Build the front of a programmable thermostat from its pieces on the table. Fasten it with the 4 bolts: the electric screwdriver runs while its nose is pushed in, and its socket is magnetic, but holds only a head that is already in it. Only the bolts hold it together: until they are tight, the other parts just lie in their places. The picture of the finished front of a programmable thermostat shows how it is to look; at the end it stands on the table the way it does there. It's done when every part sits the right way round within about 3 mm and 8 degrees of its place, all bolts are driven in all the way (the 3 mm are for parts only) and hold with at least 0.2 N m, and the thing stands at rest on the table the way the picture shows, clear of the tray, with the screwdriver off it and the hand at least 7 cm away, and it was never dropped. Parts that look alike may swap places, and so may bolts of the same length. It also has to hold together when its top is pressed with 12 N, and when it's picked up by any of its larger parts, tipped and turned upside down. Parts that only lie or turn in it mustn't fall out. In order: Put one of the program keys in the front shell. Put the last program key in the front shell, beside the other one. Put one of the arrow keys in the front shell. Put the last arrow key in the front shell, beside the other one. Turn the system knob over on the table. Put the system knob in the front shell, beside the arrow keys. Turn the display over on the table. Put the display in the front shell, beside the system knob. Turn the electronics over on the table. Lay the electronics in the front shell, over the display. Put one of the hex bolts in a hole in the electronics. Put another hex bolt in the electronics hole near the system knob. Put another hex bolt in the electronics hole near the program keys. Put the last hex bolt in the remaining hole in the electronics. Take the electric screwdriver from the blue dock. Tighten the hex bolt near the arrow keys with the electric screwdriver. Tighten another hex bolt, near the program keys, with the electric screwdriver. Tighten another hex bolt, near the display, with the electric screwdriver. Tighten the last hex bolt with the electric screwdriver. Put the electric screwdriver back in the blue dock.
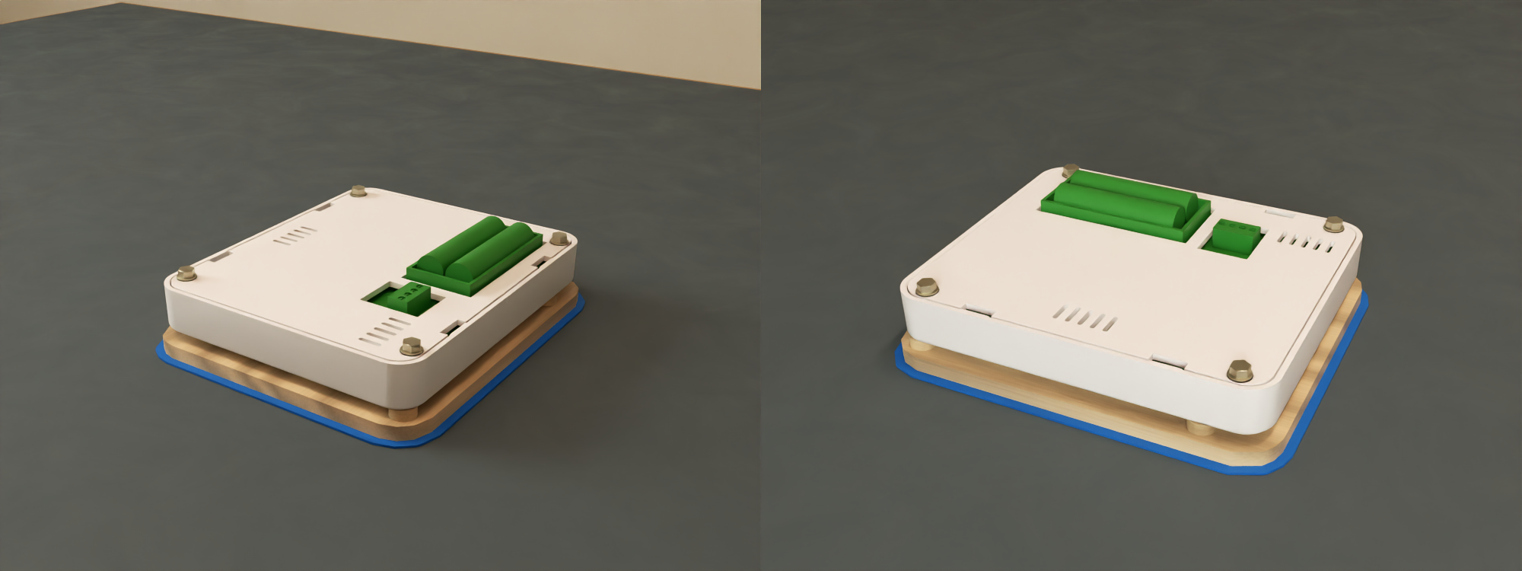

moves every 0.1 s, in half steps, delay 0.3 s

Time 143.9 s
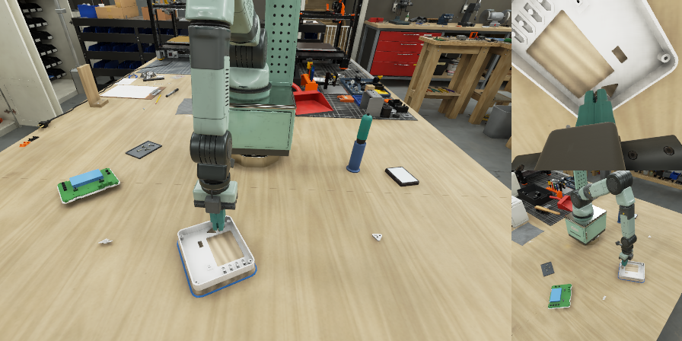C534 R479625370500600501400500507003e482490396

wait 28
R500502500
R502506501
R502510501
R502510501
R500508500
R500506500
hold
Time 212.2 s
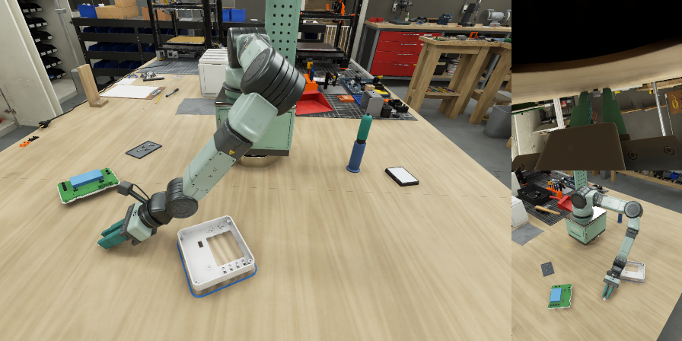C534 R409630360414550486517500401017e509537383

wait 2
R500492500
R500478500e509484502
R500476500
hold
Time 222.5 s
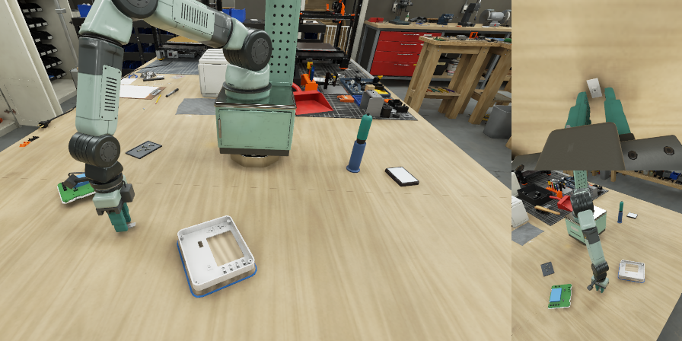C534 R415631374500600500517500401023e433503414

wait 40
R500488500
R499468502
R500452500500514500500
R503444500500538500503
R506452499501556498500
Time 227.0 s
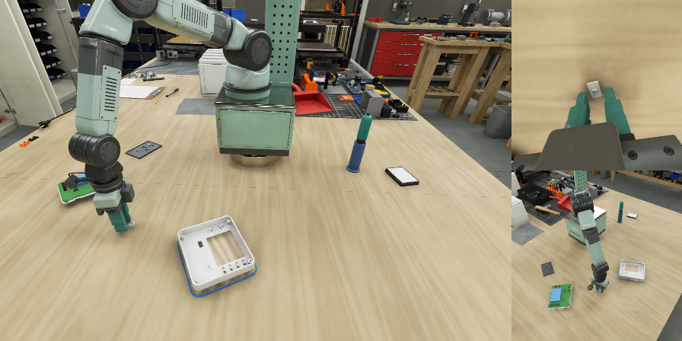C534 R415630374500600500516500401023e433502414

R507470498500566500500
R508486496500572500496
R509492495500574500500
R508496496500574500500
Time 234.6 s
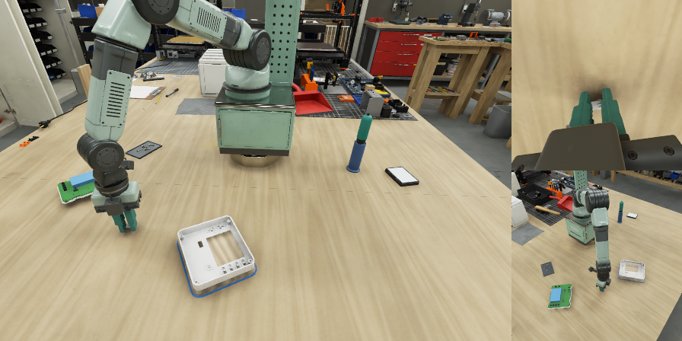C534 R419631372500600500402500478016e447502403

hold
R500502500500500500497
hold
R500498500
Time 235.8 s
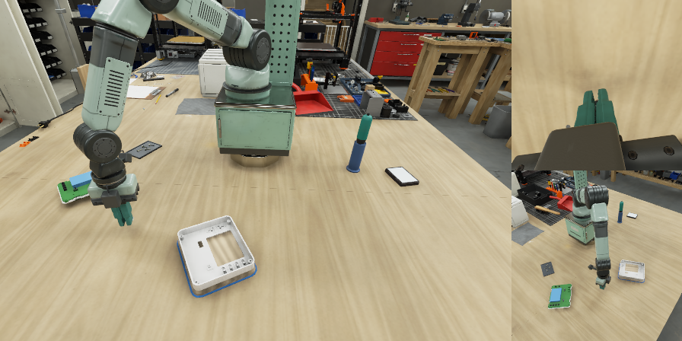C534 R419625372500600500402500478006e448498405

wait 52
R500498500
R506484499500504500500
R514468496500510500500
R537464486500528500500
R564470477500550500500
R582478474500564500500e588478470
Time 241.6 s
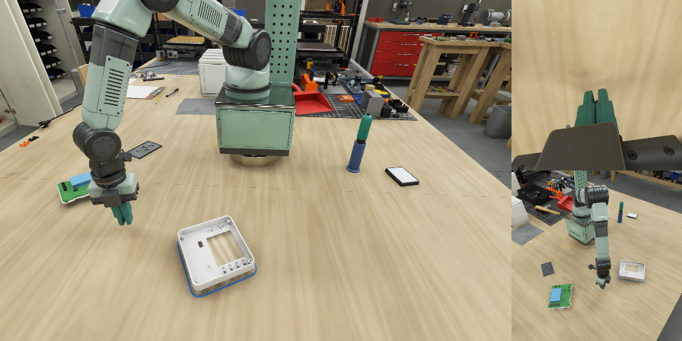C534 R419624372500600500402500479006e448496405

R594488472500572500500
R596496469500574500500
R596502469501574498500
R594504472501574498500
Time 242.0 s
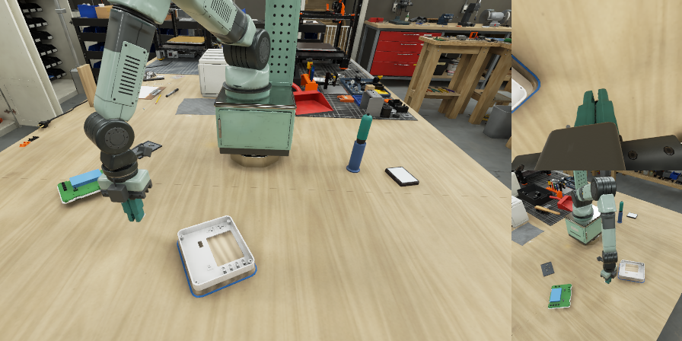C534 R431618368500600500401500511006e461491402

R591504473500572500500
R584512472500568500500
R572522473500560500500
R547532483500538500500
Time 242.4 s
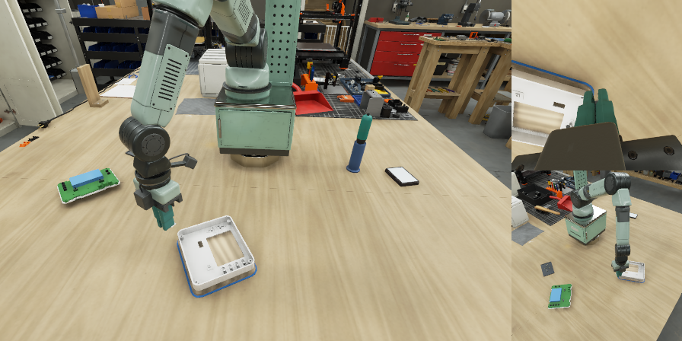C534 R451618362500600500421500561006e480491396

R519536492500516500500
R503526500
R500512500
hold
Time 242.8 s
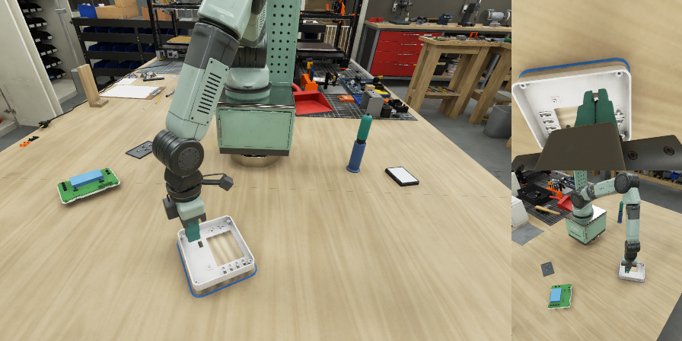C534 R466622357500600501452499588006e495495392

hold
hold
hold
hold
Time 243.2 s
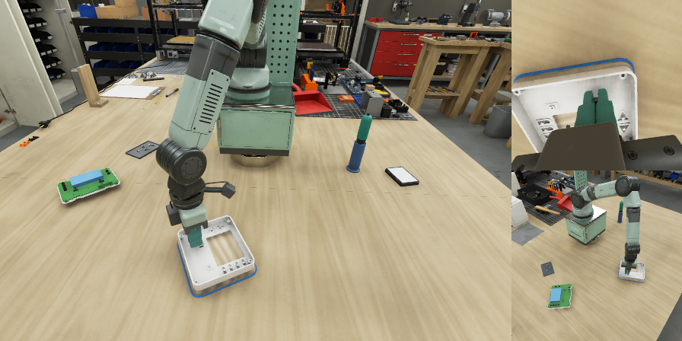C534 R467625357500600501454500589006e494498391

hold
hold
hold
hold
hold
hold
R500500500500502500500
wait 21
R500504500499500502500
R500508503
R500508503
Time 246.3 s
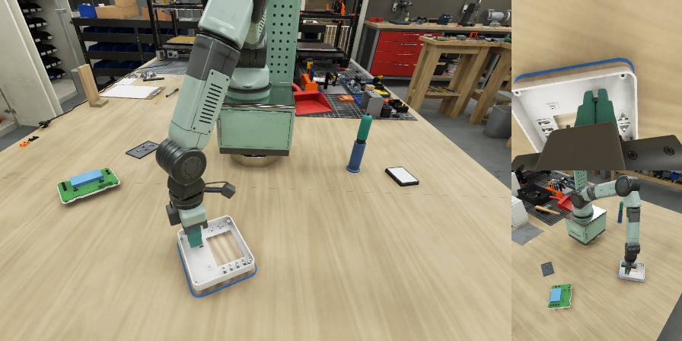C534 R467625357500600501454500589006e494498391

R500506500
R498506499
hold
R502502501
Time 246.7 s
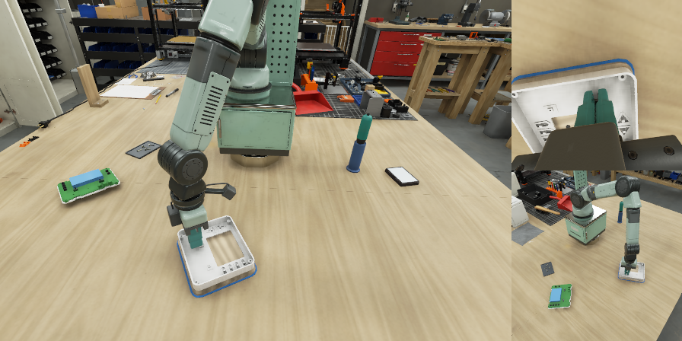C534 R467627357500600500454500589006e494498391

hold
R503500502
R503502502
R500504500
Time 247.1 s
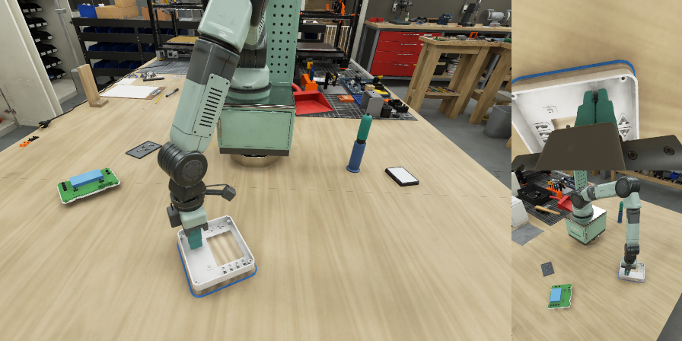C534 R467627357500600500454500589006e494499390

R500506500
R500508500
R498506499
hold
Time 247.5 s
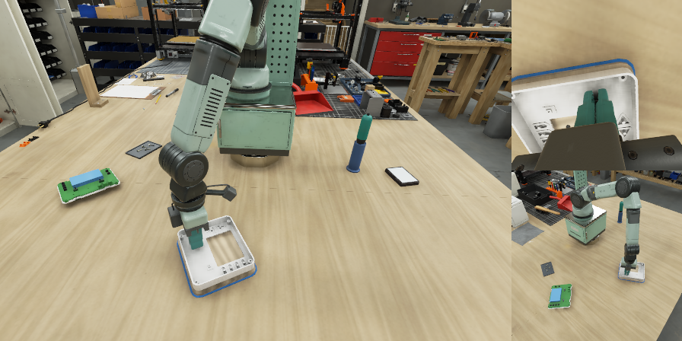C534 R467628357500600500454500589006e494499390

hold
R500500500
hold
hold
hold
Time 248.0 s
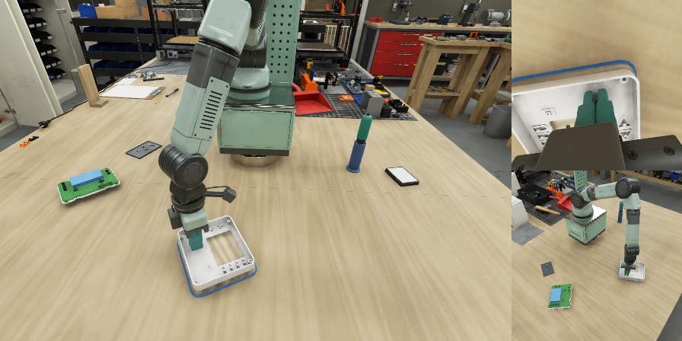C534 R467629357500600500454500589006e494500390

hold
hold
hold
hold
R501500498
R502500497
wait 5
R501498498
hold
hold
hold
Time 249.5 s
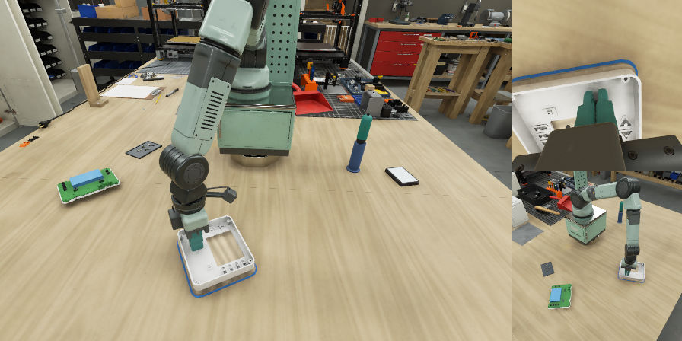C534 R467629357500600500454500589006e494500390

R501500498498500499514
R501500498498500499507
hold
hold
hold
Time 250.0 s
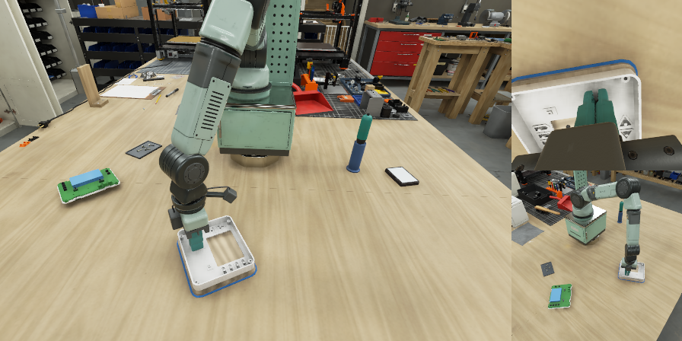C534 R467629357500600500454499589006e494500390

hold
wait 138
R500488500
R500468500
R511452496501494498500
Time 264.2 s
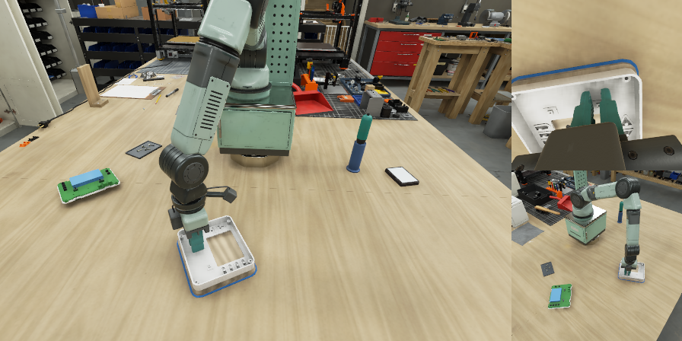C534 R467629357500600500454500589013e494500390

R536448490504480495500
R544460489504476495500
R526480493502486497500e498484509
Re473488504
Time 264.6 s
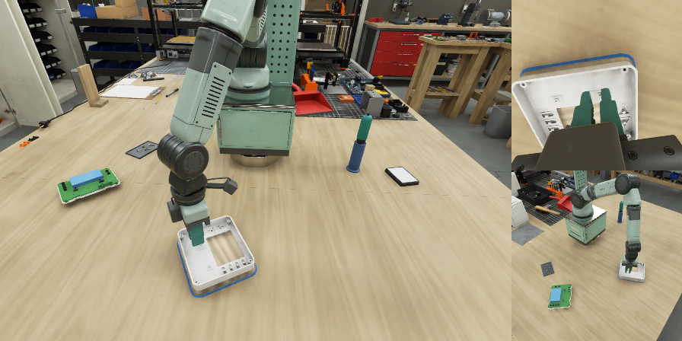C534 R469621356501600500451500587013e495496392

R500500500500498500500e463490504
R517498495501490498540e475494503
R555496485504468495540
R590498477508450493540
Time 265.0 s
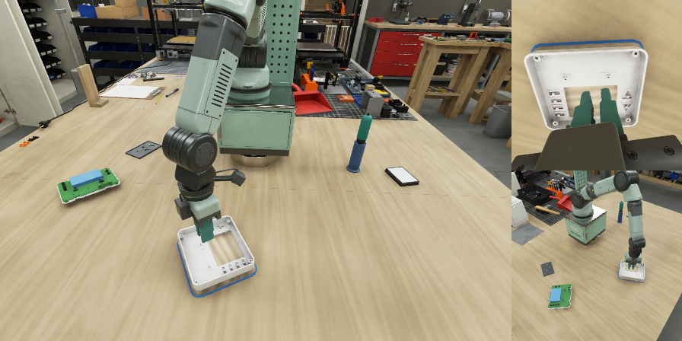C534 R474617355503600502443500582013e495492394

R604502476509440492540
R605502474512438492539
R604502476513438493500
R604502476512438494500
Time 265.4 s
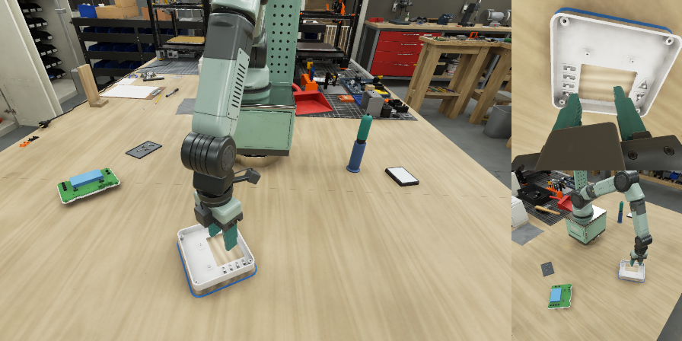C534 R487617352505600507423499564052e496492394

R610500475514436496500
R604500478514438498500
R607500485514436498500
R606500492513434500500
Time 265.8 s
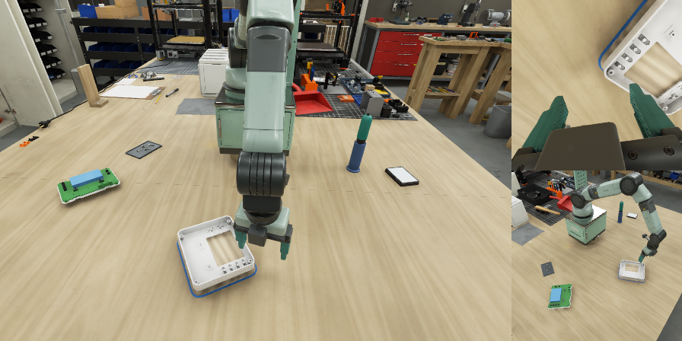C534 R509617346504598518403500523083e505498391

R608496502513432503500
R607494514513432506500
R607496524512432507500
R605498535512434507500
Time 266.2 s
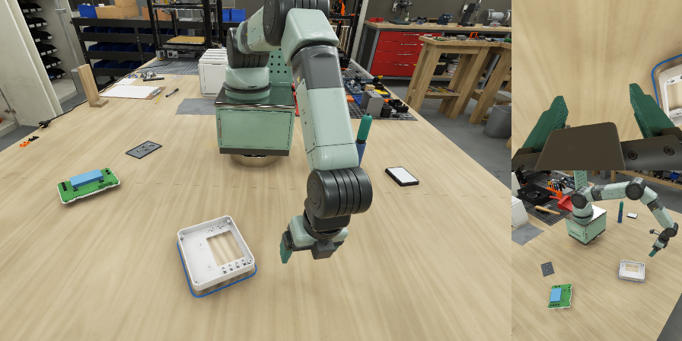C534 R532617344493596528403500475083e518509390

R594498542511438509500
R592496551510436510500
R587496557508436512500
R585496557506440512500
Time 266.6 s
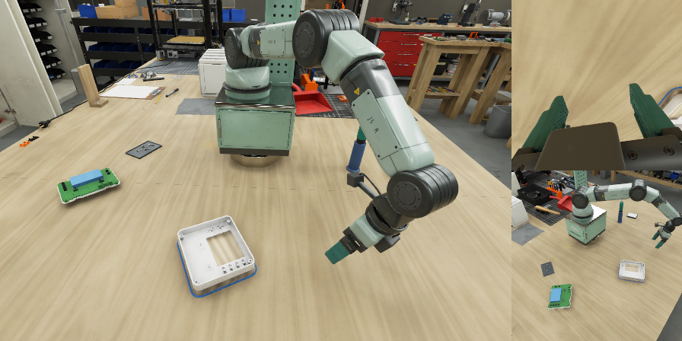C534 R554616349474592529426500433083e534519393

R588500560506440512500
R585500560503440512500
R582500563503440512500
R583498569502436514500
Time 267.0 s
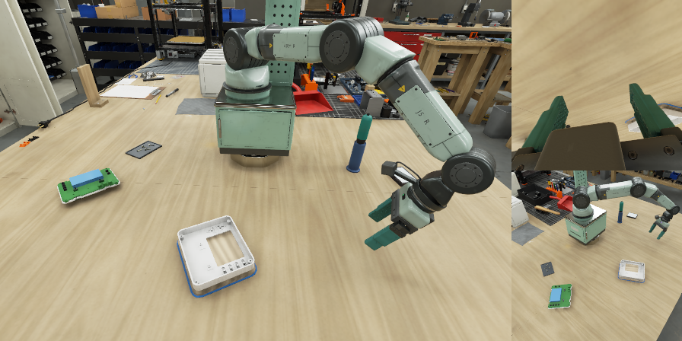C534 R573615361455588517465500406083e550522403

R575498573499436514500
R570498576497438513500
R569498581496436512500
R563498584496434512500
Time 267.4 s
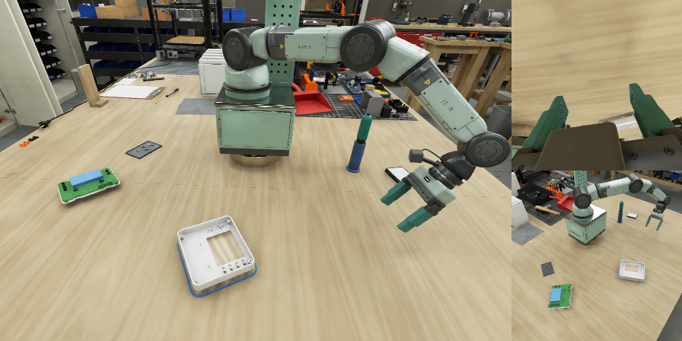C534 R590615375444583495510500400083e564525417

R557500586493436512500
R552498585491438511500
R549498593490436510500
R540496591489440507500
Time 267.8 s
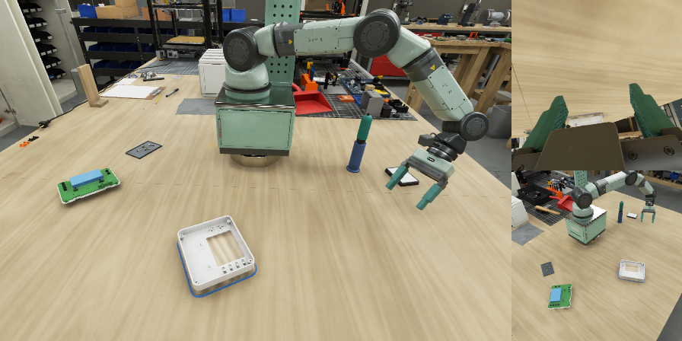C534 R604615392446577466554500416083e575520435

R538500600489438507500
R539500598488440506500
R543500606488438506500
R543500603488440503500
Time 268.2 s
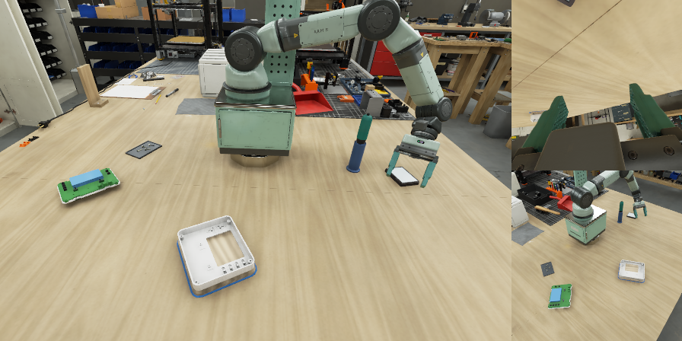C534 R613614412464570439586500449083e580514455

R541504599487442500500
R539514592487446500500
R533530577490454500500
R524542560493466499500
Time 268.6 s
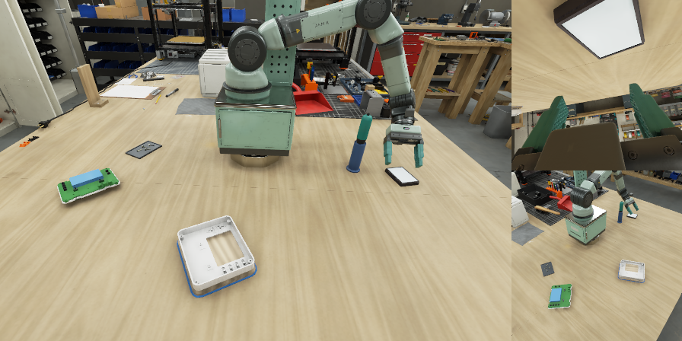C534 R621614431489564424599500486083e581510476

R512540527497484500500
R505532509500494500500
R501518498
hold
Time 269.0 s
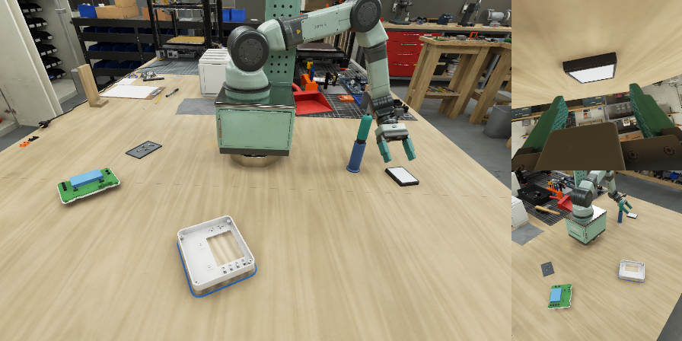C534 R628621448517558420598500521083e580514492

R500500500
hold
hold
hold
hold
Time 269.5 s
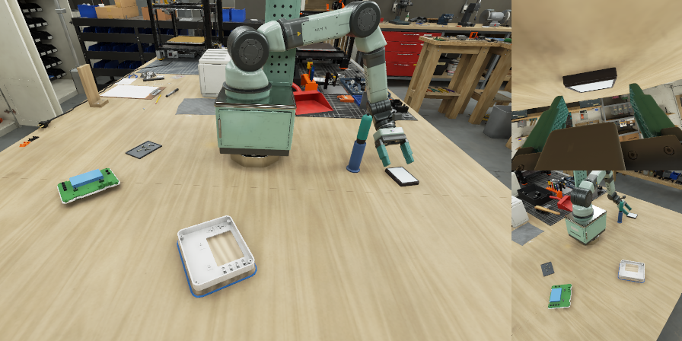C534 R628624448518558420598500522083e581518493

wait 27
R498508496498500499497
R495520491498502499508
R493526489500504500500
R496524492
R499516494
R501506498
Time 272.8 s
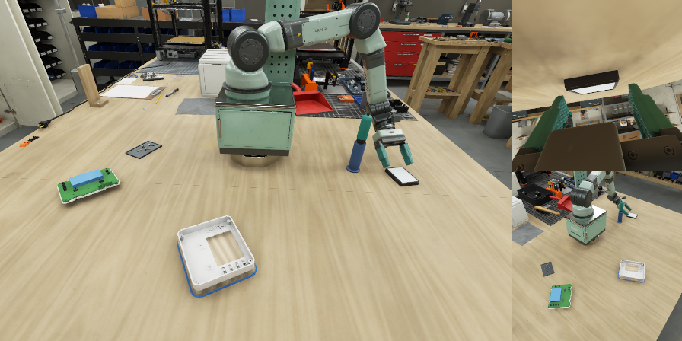C534 R628626448518557420598500522080e581520493

hold
R500500500500500500497
R500500500500500500496
R500500500500500500508
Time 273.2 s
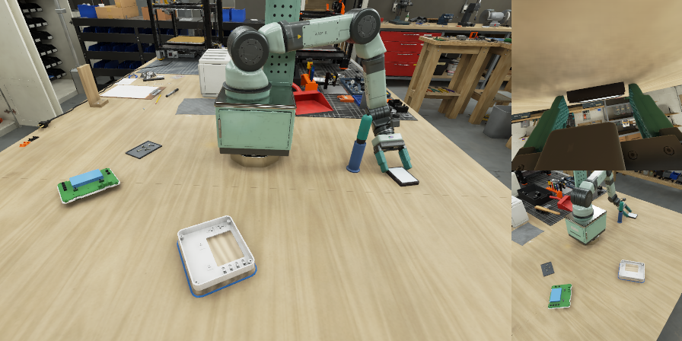C534 R628630446517558420598500520081e582523492

R500500500500500500497
hold
hold
R500500500500500500497
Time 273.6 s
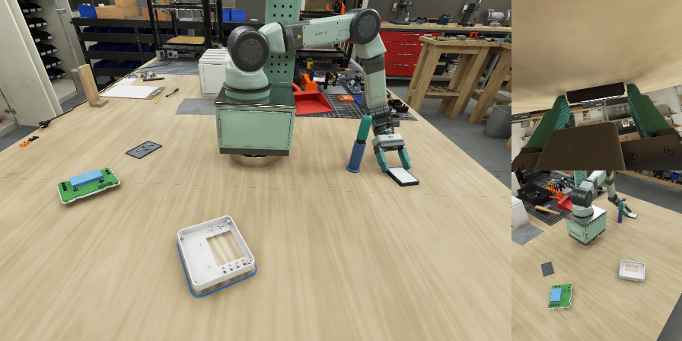C534 R628630446517558420598500520079e582523492

hold
R500500500500500500497
hold
R500500500500500500497
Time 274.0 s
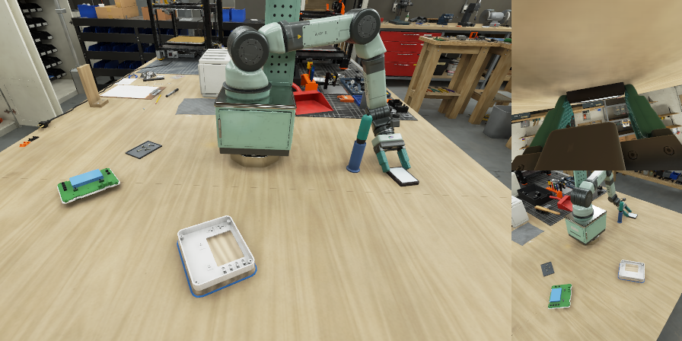C534 R628630446517558420598500520071e582523492

hold
R500498500
R500486500500500500496
R500476500500500500508
R500480500
hold
